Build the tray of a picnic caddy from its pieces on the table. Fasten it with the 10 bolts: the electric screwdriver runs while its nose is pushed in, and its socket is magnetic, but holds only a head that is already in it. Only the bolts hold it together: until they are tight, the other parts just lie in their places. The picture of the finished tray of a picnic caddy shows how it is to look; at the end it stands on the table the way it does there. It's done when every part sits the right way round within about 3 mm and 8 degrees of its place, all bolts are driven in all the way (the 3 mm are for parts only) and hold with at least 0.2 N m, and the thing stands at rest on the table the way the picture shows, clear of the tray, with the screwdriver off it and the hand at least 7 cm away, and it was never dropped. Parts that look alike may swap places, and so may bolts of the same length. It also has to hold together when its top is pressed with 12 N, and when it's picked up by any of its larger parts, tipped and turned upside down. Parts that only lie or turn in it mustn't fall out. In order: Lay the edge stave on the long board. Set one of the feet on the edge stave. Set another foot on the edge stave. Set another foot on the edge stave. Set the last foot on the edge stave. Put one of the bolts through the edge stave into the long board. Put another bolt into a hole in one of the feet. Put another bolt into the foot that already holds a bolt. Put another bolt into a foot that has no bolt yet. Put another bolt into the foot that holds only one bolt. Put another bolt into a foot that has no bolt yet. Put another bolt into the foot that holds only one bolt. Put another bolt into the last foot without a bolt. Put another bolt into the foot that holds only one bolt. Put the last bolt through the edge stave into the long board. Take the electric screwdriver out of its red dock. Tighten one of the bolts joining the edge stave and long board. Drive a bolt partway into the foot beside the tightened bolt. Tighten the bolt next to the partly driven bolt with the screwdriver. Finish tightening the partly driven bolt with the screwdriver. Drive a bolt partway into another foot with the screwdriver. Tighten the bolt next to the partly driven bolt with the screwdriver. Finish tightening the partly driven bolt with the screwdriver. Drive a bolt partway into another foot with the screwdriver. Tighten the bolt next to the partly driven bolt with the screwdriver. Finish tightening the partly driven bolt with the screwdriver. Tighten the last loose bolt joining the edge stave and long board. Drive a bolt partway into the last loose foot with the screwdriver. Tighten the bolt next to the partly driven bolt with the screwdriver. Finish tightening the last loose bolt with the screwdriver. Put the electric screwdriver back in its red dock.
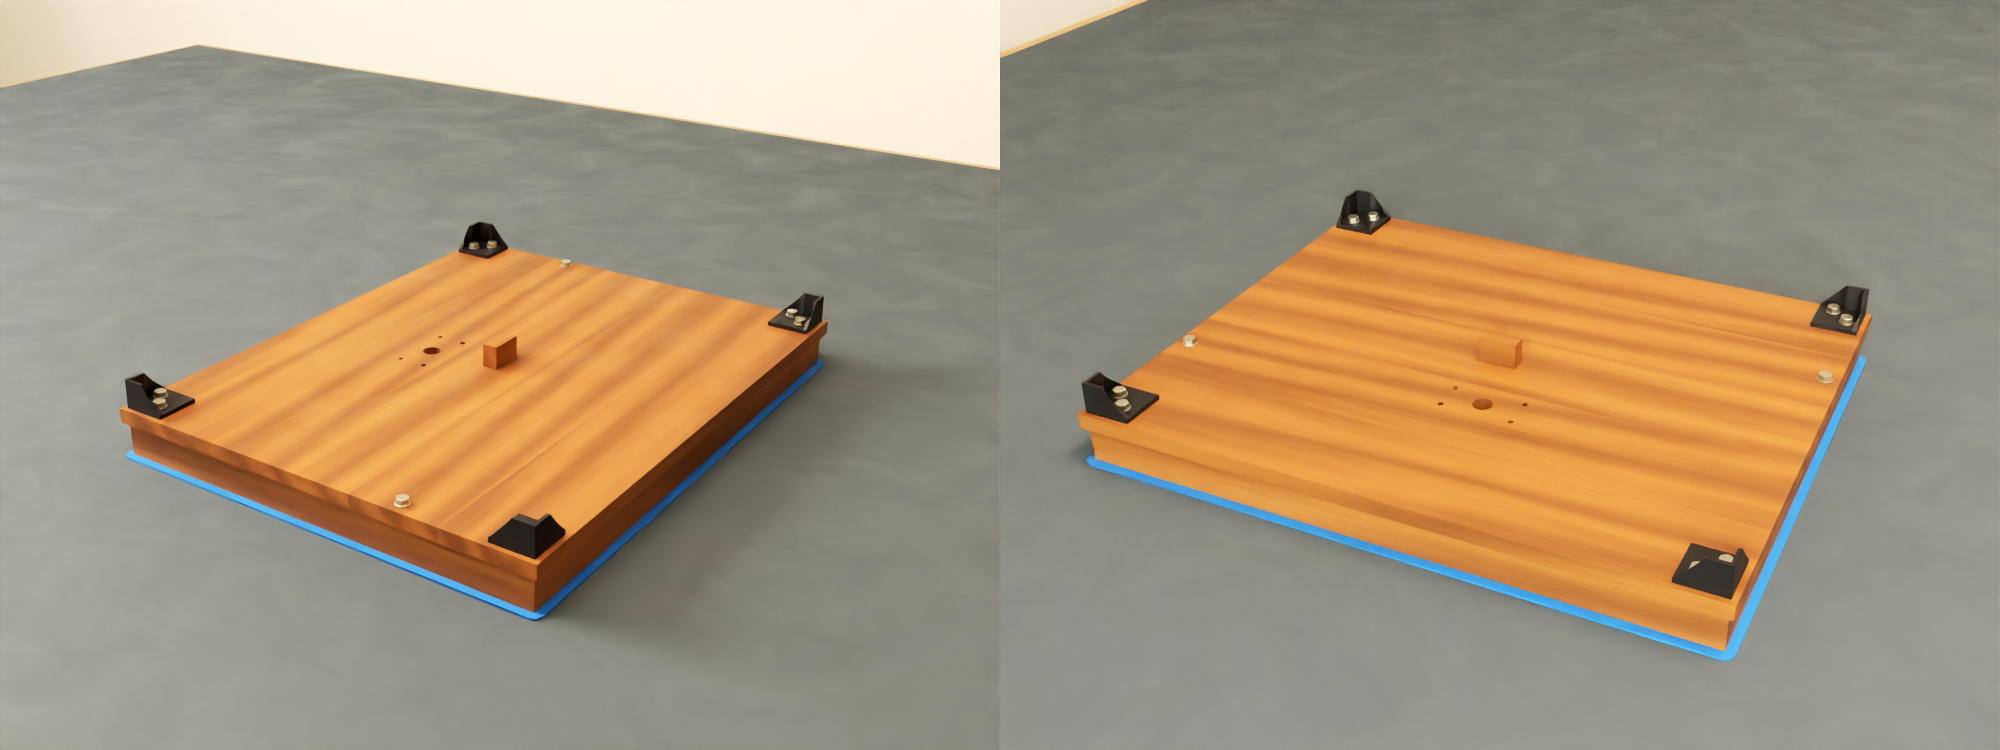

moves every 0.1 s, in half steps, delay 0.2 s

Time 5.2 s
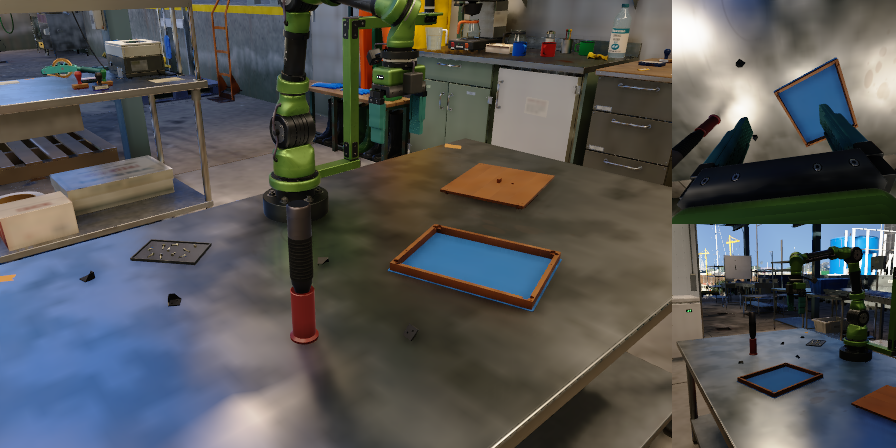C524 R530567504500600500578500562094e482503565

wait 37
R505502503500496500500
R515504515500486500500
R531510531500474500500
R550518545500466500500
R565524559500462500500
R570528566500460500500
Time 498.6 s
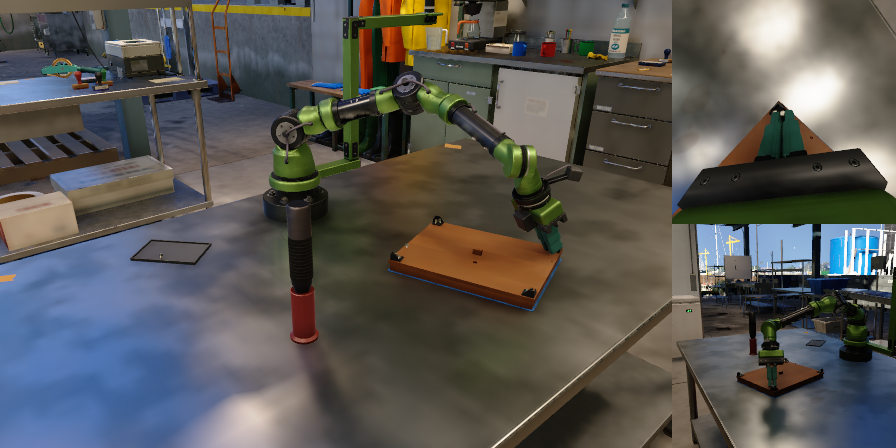C524 R612625497547587516532499405006e543554550

hold
hold
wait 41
R498486498500502502500
R493466495502504502500
R472458481505512505500
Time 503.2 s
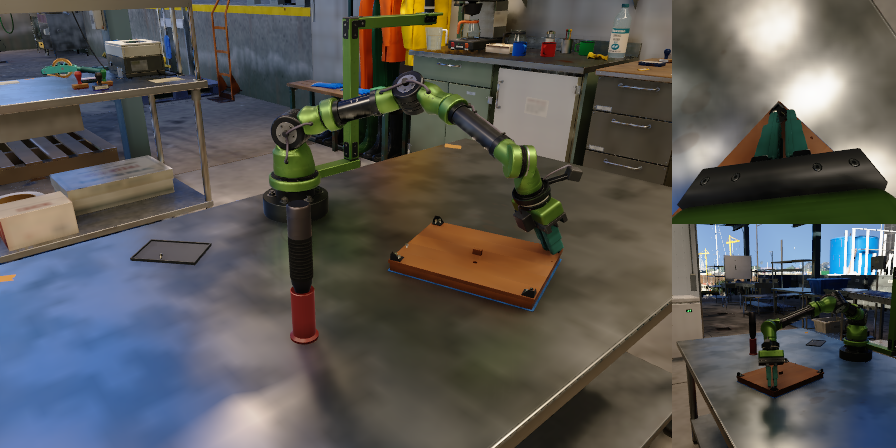C524 R612625497547587516532500405011e543554550

R438466463510524510489e489476496
R416478455513528512500
R406486455511528512500
R402490458511528512500
R399492463511526512500
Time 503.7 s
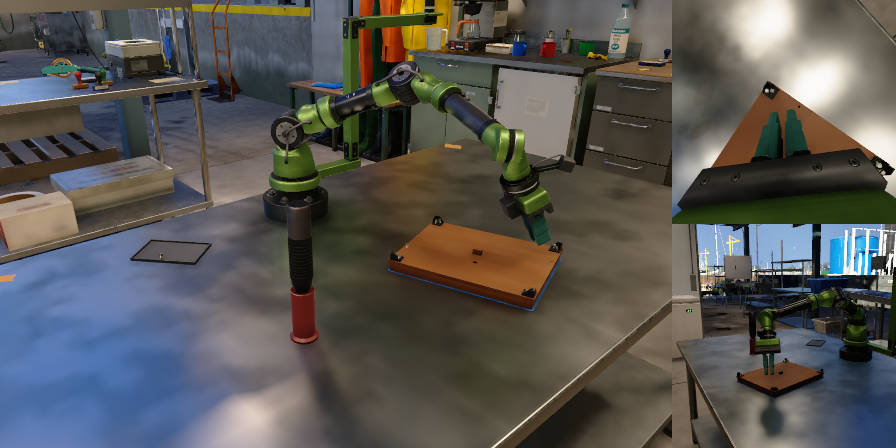C524 R600617490544589514517508402011e541548549

R397494465508524511500
R396494469508524511500e484480491
R393496476508524511500
R395496482508524511500
R395494486508524511500
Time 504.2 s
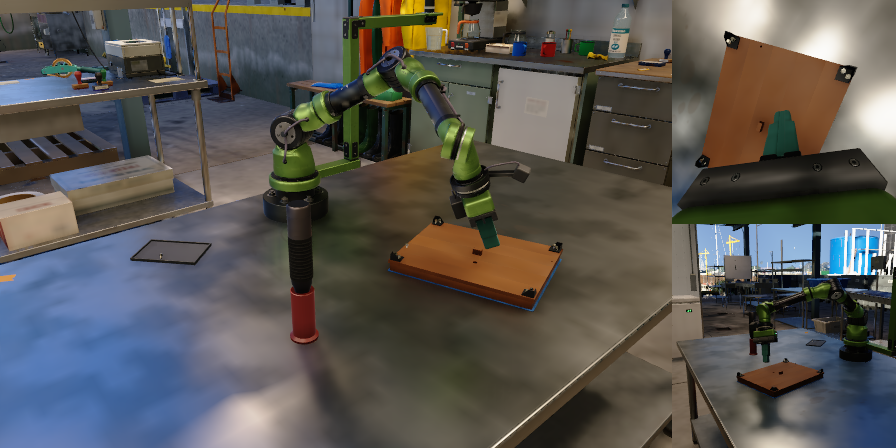C524 R569614479537592512488517402000e534539546

R392494489506524511500
R393496493506524509500
R393496497506524509500
R392496499506524509500e484488489
R391498503506524509500
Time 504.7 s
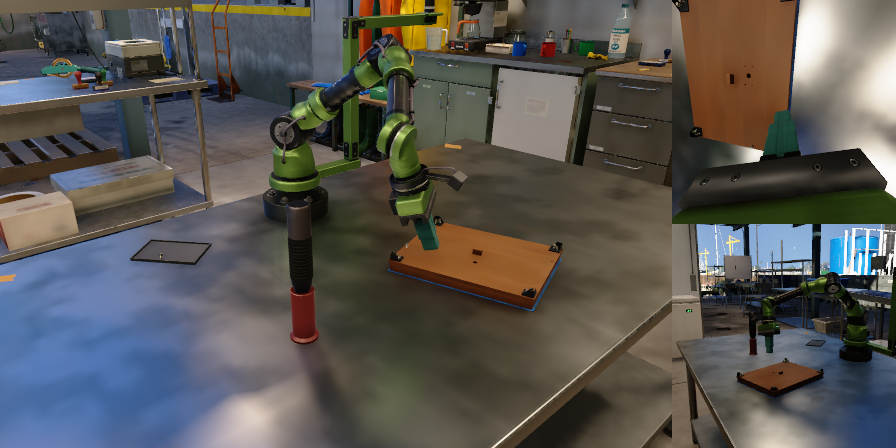C524 R539613476532594510464521409000e528533543

R391498507506524509500
R392498511506524509500
R393500515506524509500
R395500517504524509500
R396500520504526509500
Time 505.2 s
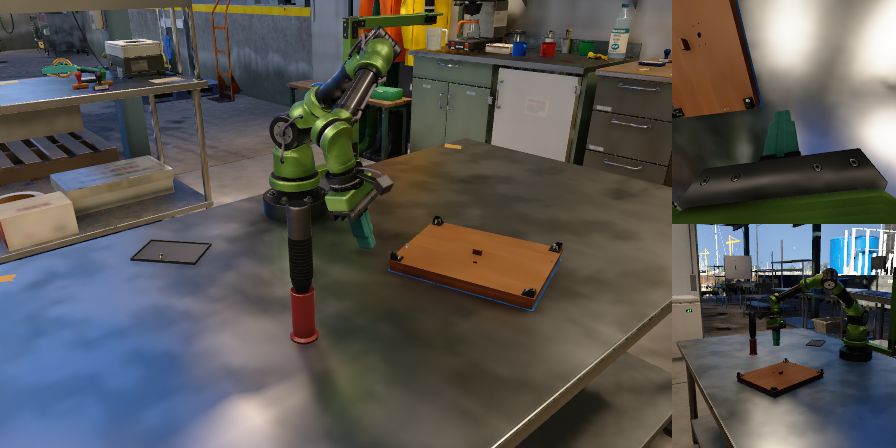C524 R508612478526596508442522422000e522529540

R394498523504526509500
R397498526504528509500
R398500530504528509500e481502477
R398500532504528509500
R399502536504530509500
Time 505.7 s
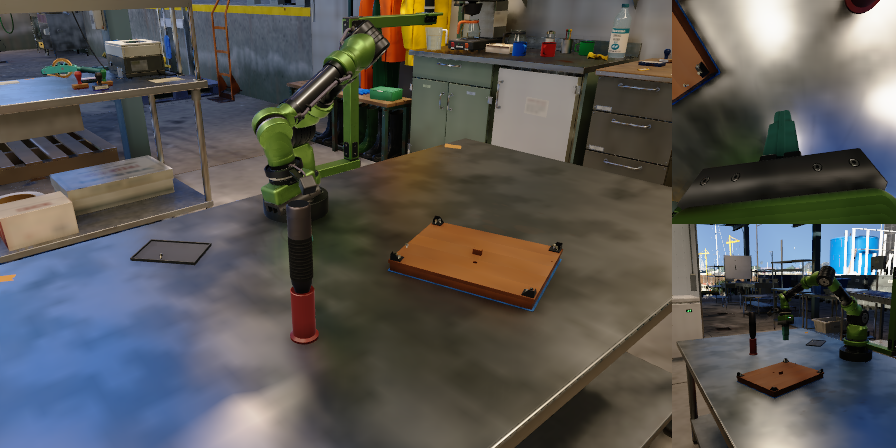C524 R482612484521598505424520438000e516527536

R399502538504530509500
R400504542502530510500
R403506544502534510500
R405506545502536510500
R407508545502538512500
